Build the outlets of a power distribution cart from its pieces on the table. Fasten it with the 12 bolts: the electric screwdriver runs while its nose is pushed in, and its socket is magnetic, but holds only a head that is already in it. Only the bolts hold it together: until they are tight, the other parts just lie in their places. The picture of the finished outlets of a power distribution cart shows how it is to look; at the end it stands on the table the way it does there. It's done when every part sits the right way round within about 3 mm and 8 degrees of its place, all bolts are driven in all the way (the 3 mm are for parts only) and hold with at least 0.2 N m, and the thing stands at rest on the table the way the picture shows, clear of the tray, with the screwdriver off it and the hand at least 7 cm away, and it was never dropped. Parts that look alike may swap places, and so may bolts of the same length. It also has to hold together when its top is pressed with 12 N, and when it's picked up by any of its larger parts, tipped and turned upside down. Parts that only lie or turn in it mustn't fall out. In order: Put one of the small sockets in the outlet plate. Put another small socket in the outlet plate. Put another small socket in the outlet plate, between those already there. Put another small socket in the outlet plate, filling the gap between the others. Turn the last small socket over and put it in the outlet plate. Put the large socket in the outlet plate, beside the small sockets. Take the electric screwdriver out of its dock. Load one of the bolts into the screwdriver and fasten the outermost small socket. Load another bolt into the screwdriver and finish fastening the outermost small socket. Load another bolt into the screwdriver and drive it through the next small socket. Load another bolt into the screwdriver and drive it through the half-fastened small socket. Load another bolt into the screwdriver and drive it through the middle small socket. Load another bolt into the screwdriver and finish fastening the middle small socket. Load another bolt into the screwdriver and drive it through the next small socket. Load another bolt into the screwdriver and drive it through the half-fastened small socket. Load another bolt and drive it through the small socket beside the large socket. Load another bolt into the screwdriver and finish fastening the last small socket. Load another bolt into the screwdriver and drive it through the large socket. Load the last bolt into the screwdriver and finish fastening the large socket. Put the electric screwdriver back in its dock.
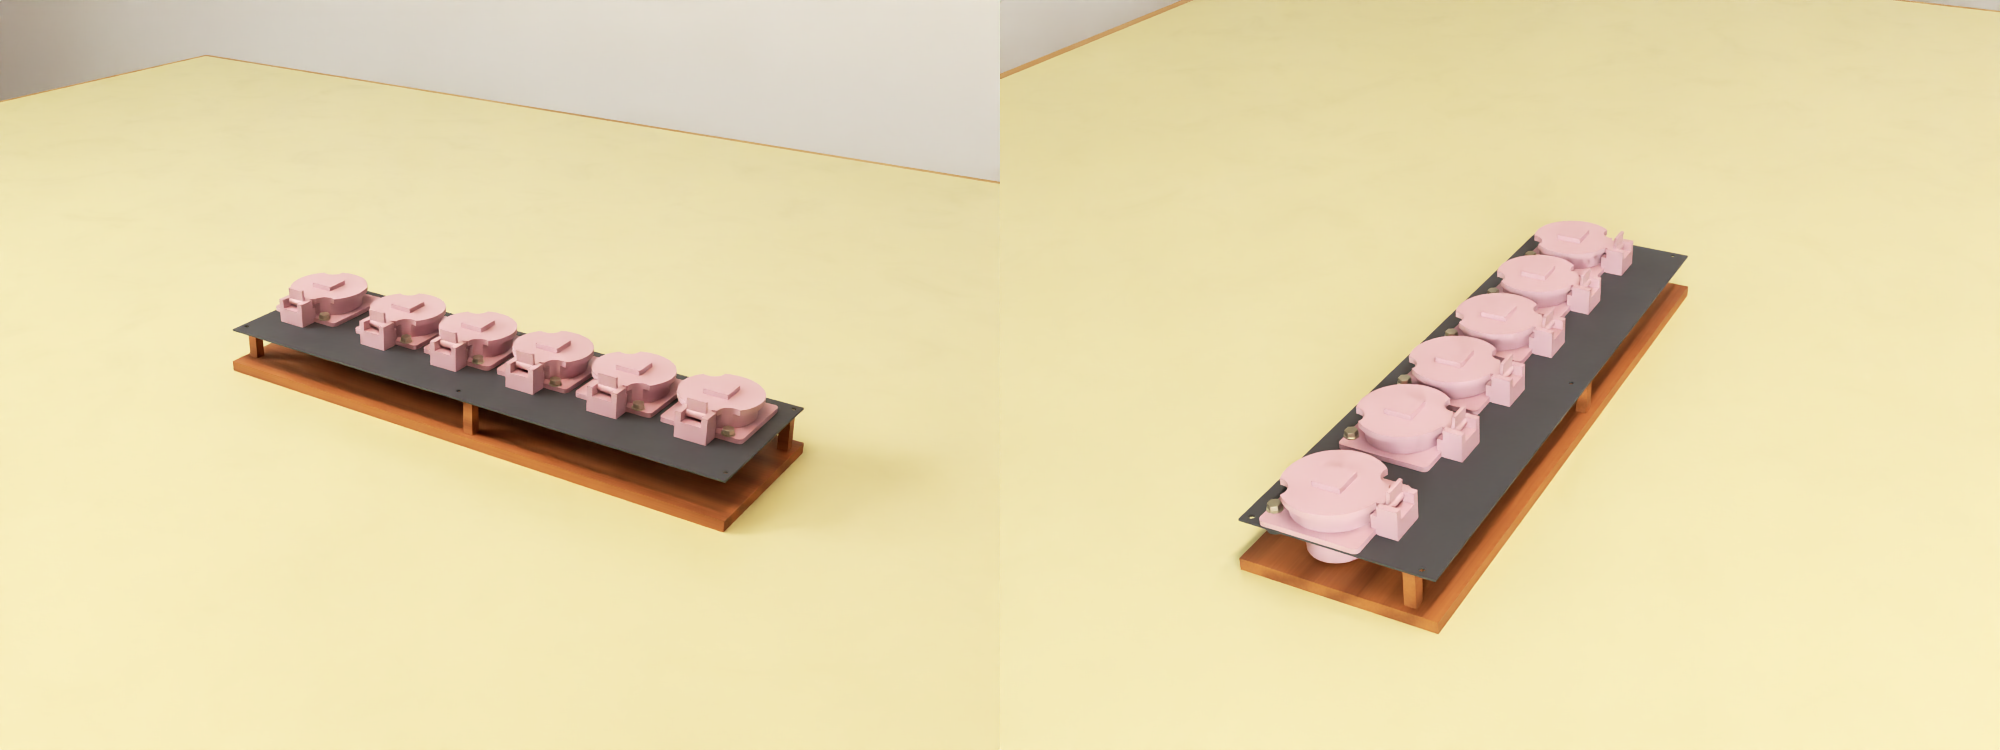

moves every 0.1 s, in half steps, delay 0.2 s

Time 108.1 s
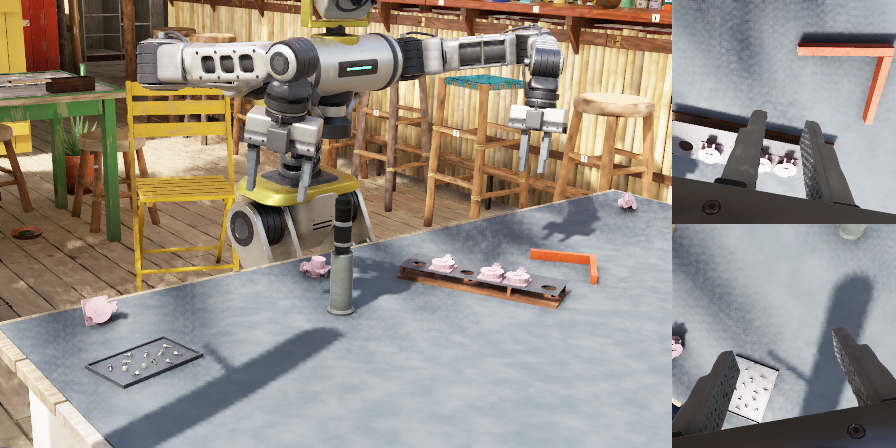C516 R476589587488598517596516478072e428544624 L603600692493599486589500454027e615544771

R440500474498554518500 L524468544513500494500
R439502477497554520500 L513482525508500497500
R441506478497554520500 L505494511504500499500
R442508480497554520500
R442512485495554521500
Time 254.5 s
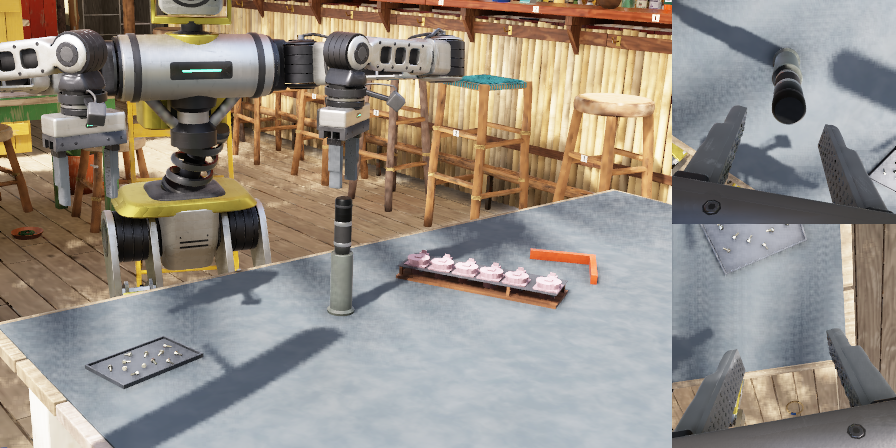C516 R409588569500600500424500435064e342545594 L504590611500600500461500408056e550543667

hold
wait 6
L500504500
L502508499
L503520498
L502530496
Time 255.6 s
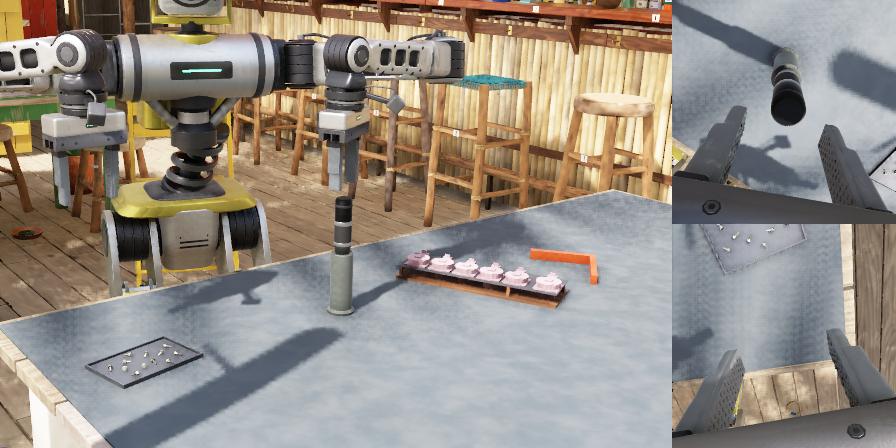C516 R409588569500600500424500435064e342545594 L504591611500600500461500408056e550543667

L502546496
L502556496
L502562499
L502562499
L501558502
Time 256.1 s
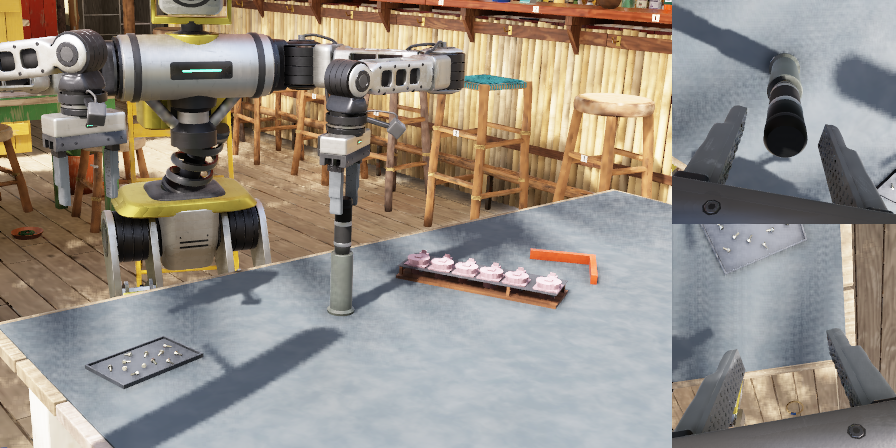C516 R409588569500600500424500435064e342545594 L505602610500600500461500408056e550548667

L500550500e500514500
L500538500
L500524497
L500514500
L500506500
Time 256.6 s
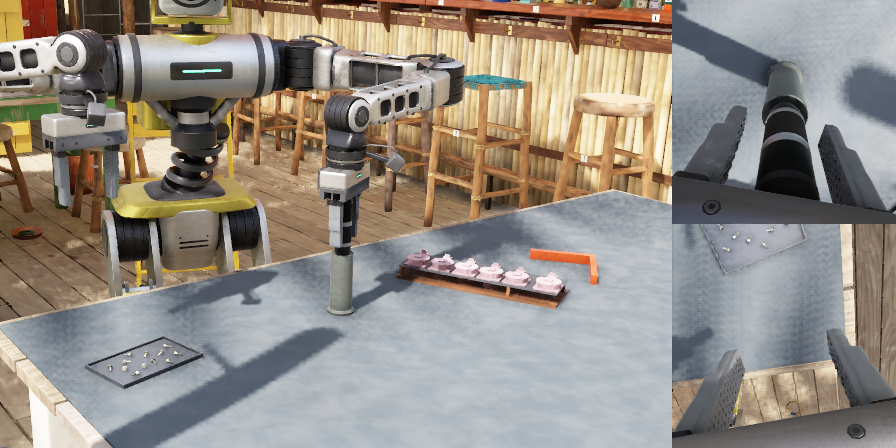C516 R409589569500600500424500435064e342545594 L505616610500600500461500408056e550553667

L500502500
hold
L500500500500500500460
L500500500500500500460
L500500500500500500460
L501502502500500500470
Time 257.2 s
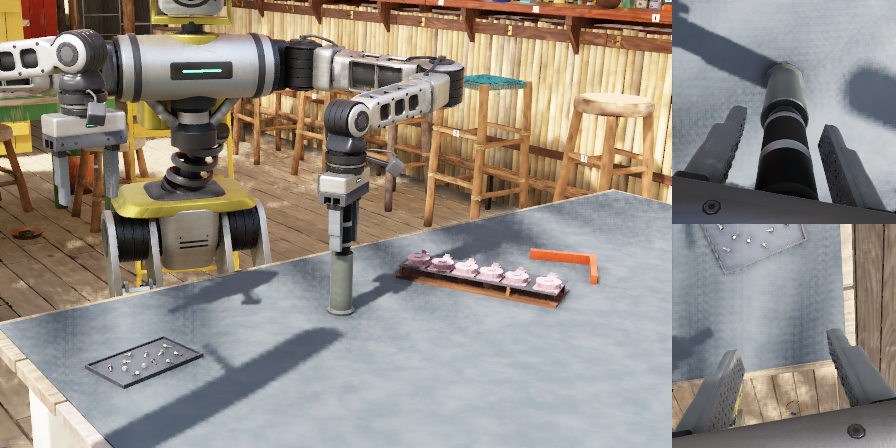C516 R409588569500600500424500435064e342545594 L505617610500600500461500408054e550554667

hold
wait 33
R502502499 L500500500
R505508497500500500540 L500496500
R516520491500498500540 L498486501
R527534486500496500531 L498472501
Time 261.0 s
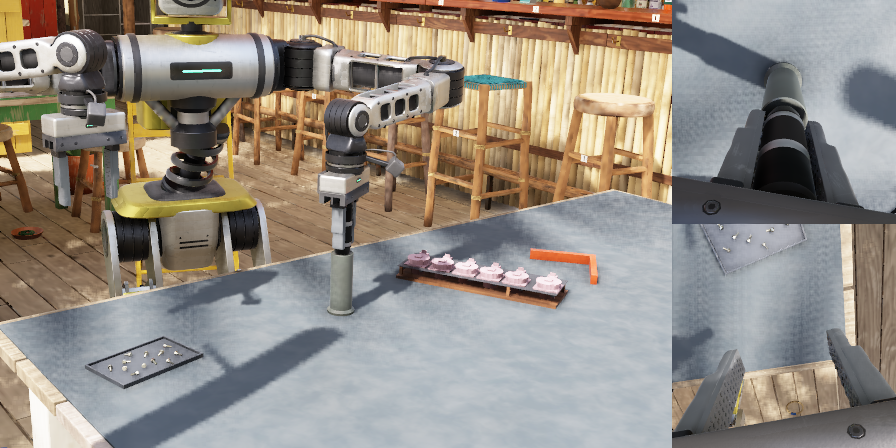C516 R409589569500600500424500435064e342545594 L505617610500600499461499408030e550554667

R537548476500494500500 L499456498
R546558468500492500500 L499440498
R551566464500492500500 L499428498
R552568463500492500500 L500420500
R552568463500492500500 L500418500
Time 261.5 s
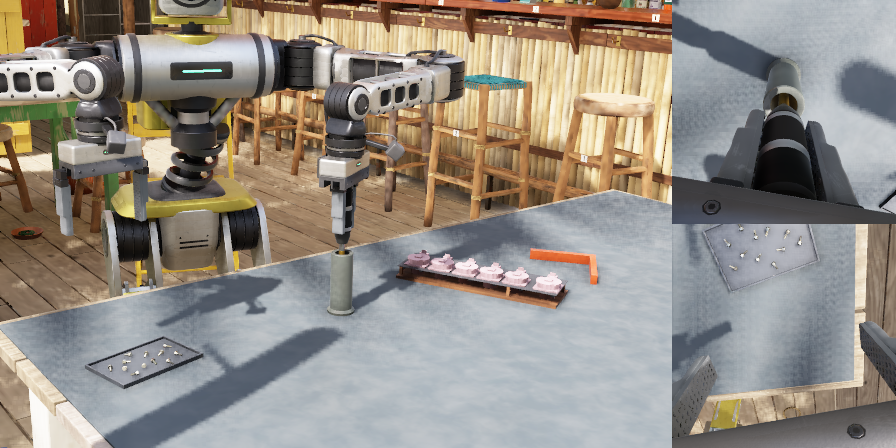C516 R417599564500600500427500431110e350549590 L505608610500600500461499408030e550551667

R553570465499492498500 L501416502
R548562468497492500500 L498418501
R540552474497494500500 L490422500
R528536480500496500500 L474438501e486464483
R515522487 L453458506502500499500
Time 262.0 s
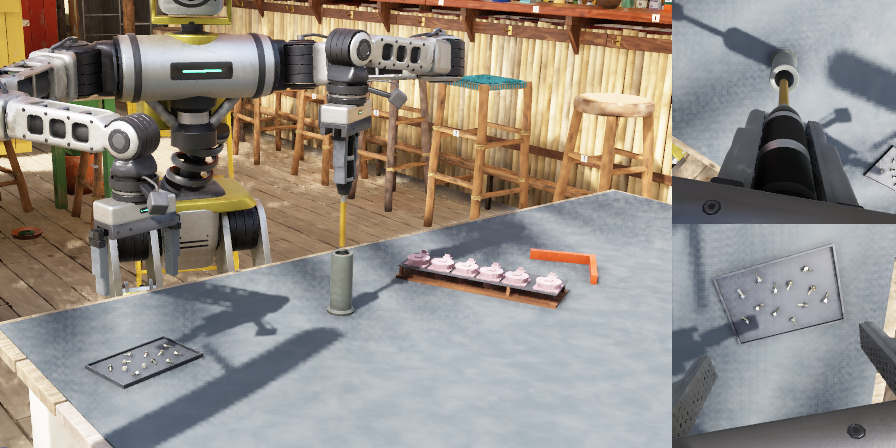C516 R431617554500600500433500426110e366557585 L505586610500600499461499408030e550542667

R507510495499498498500 L434476507
L420490508
L424500507
L440506506
L462506505
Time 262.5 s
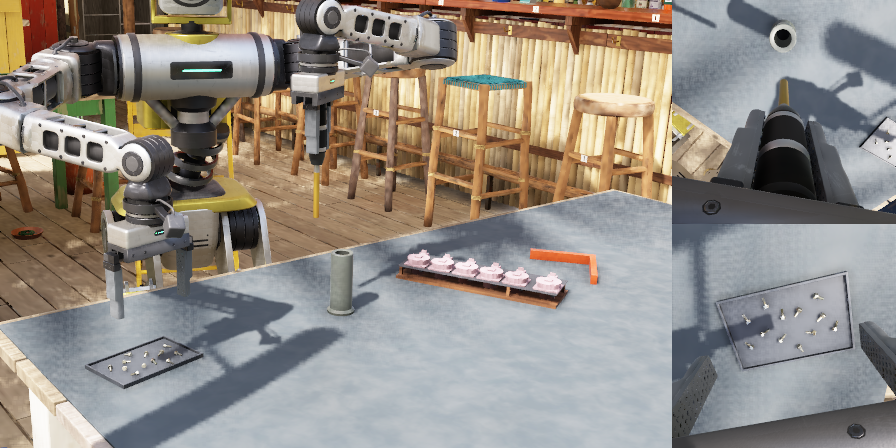C516 R435623551500600500435500424110e371559584 L491576612500600500461500408030e544535659

L481506504
L493504500
hold
hold
hold
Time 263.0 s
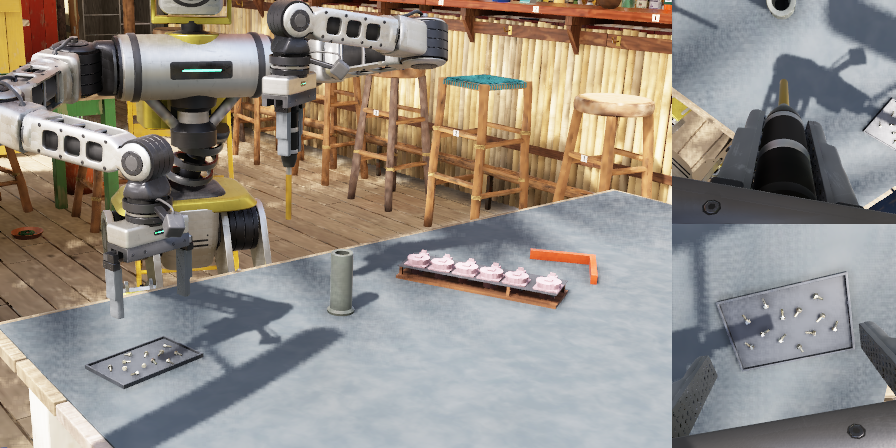C516 R435623551500600500435500424110e371559584 L482578613500600500461500408030e540535654

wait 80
R500502500500498500500
R500504500500492500460
R500506500500482500460
R500508503500468500460
R501512504500456500460
R499516506500448500460
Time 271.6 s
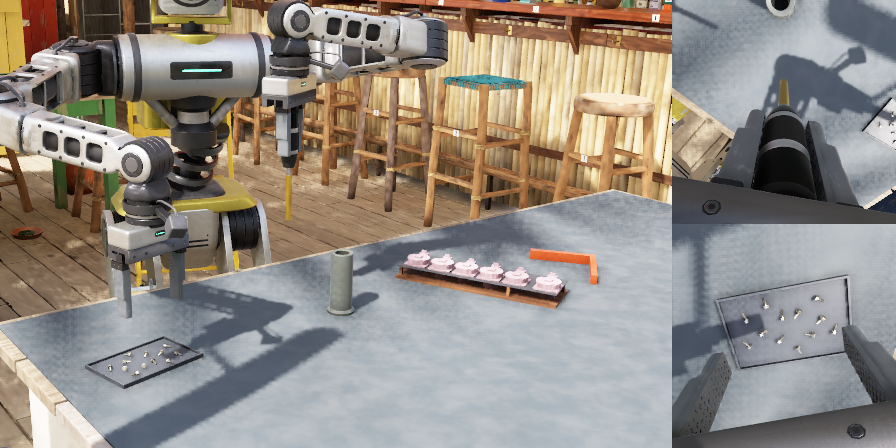C516 R435623551500600500440500420071e371559584 L482578613500600500461500408030e540535654

R500520507500444500476
R499520508500442500500
R500518507500440500500
R499518506498440501500e502498499
R500518507500442500500
